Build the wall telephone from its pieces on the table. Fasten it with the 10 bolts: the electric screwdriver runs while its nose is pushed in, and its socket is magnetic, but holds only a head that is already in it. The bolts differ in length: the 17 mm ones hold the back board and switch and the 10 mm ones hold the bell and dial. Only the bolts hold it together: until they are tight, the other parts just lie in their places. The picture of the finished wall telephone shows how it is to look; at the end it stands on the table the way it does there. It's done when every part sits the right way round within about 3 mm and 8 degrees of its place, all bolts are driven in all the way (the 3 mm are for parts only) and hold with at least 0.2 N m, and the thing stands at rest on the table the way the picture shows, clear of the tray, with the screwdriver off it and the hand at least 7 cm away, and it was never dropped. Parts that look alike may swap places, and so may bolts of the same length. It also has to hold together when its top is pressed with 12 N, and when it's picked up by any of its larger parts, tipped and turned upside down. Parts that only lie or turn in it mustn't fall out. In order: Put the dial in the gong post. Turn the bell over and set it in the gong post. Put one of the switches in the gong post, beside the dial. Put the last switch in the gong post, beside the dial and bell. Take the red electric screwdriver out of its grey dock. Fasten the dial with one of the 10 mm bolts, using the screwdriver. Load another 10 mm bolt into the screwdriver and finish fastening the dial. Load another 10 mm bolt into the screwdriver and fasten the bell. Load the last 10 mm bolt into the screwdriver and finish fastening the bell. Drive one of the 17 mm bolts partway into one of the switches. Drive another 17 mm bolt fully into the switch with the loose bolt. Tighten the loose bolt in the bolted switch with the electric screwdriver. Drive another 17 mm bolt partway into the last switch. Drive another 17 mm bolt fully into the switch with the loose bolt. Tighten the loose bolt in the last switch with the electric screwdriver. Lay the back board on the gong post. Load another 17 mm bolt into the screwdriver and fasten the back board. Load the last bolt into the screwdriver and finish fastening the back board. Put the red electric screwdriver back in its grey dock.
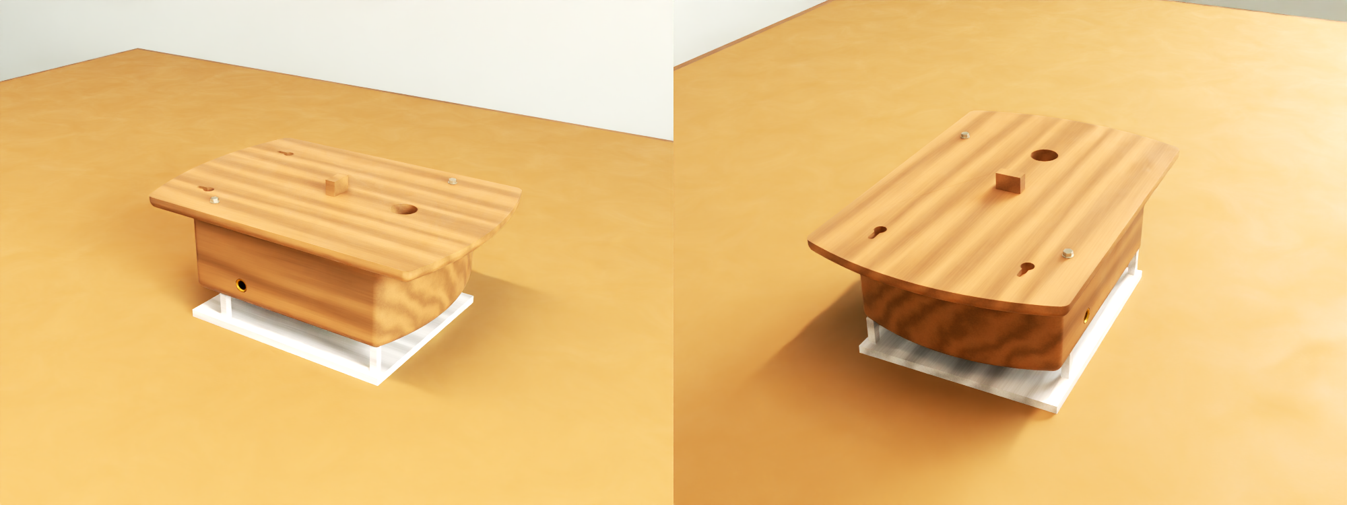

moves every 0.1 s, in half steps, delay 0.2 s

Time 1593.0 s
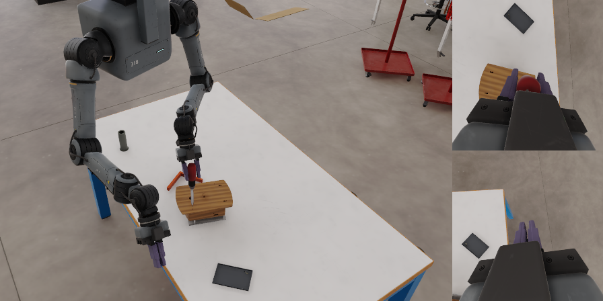C540 R457784447523578442420482443008e382750544 L475804567517587453405501469040e479761682

hold
hold
hold
hold
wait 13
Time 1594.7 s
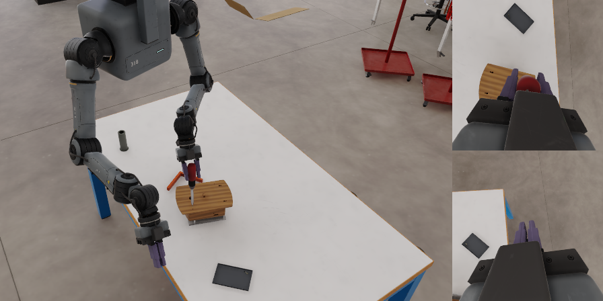C540 R457784447523578442420482443008e382750544 L475804567517587453405501469040e479761682

hold
hold
hold
hold
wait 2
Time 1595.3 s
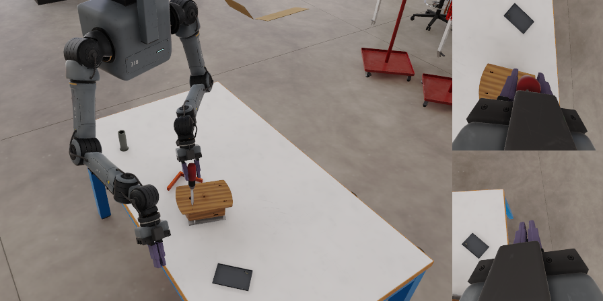C540 R457784447523578442420482443008e382750544 L475804567517587453405501469040e479761682

hold
hold
hold
hold
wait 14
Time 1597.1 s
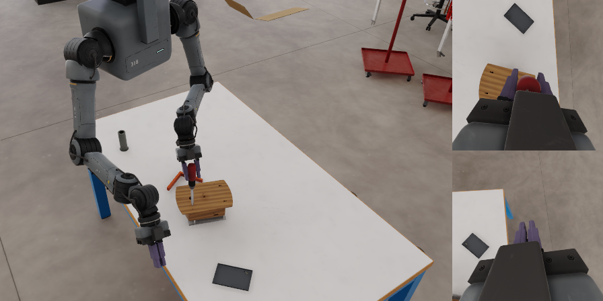C540 R457784447523578442420482443008e382750544 L475804567517587453405501469040e479761682

hold
hold
hold
hold
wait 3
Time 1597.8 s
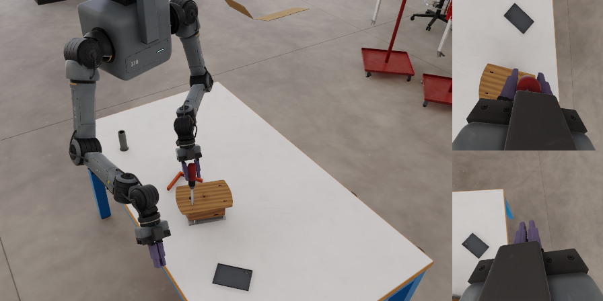C540 R457784447523578442420482443008e382750544 L475804567517587453405501469040e479761682

hold
hold
hold
hold
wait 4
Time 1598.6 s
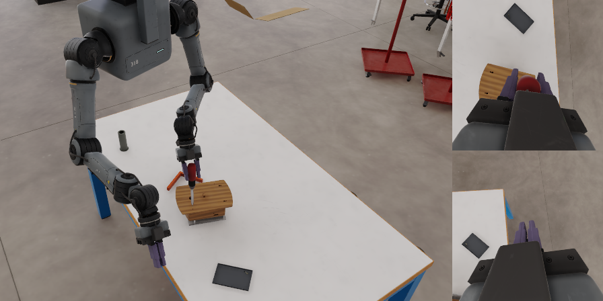C540 R457784447523578442420482443008e382750544 L475804567517587453405501469040e479761682

hold
hold
hold
hold
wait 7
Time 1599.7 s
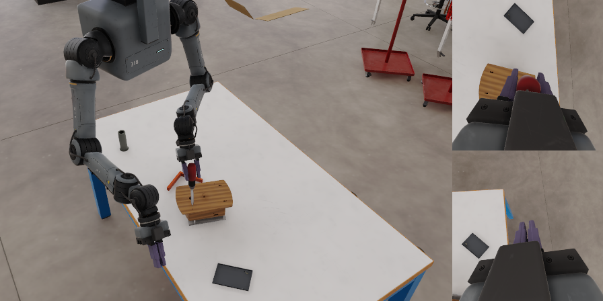C540 R457784447523578442420482443008e382750544 L475804567517587453405501469040e479761682

hold
hold
hold
hold
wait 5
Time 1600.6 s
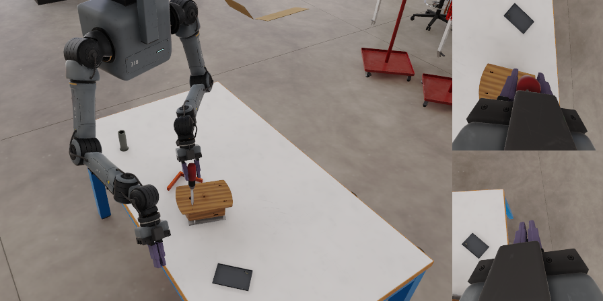C540 R457784447523578442420482443008e382750544 L475804567517587453405501469040e479761682

hold
hold
hold
hold
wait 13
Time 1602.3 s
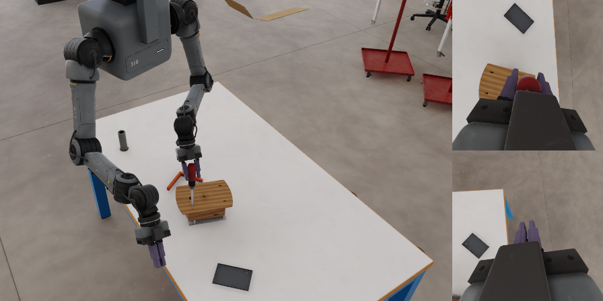C540 R457784447523578442420482443008e382750544 L475804567517587453405501469040e479761682

hold
hold
hold
hold
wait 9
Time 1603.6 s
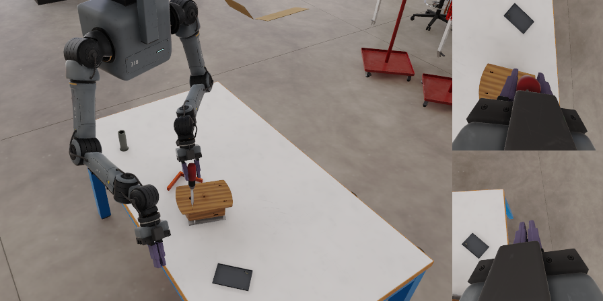C540 R457784447523578442420482443008e382750544 L475804567517587453405501469040e479761682

hold
hold
hold
hold
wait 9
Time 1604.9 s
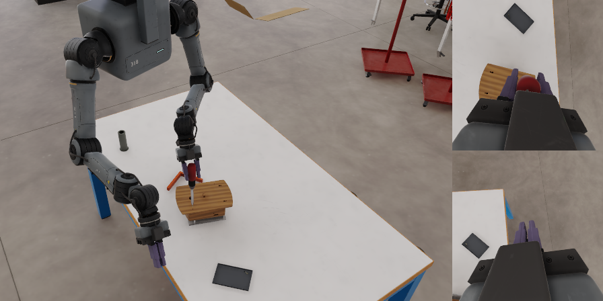C540 R457784447523578442420482443008e382750544 L475804567517587453405501469040e479761682

hold
hold
hold
hold
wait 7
